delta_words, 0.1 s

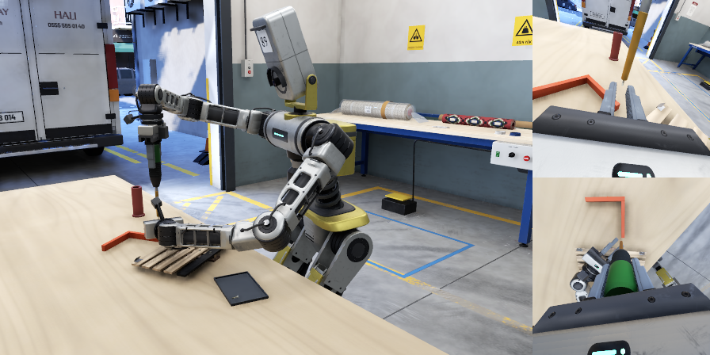R -347 283 1339, 0 100 -1, 14 1 99, 37. L -342 473 1324, -37 16 92, 93 0 37, 18. Base. Camera 1306, 0 24 97, 100 1 0

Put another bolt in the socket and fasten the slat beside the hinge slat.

R up 5 tipaway 0 close 37 L right 2 near 6 tipaway 0 B500500500
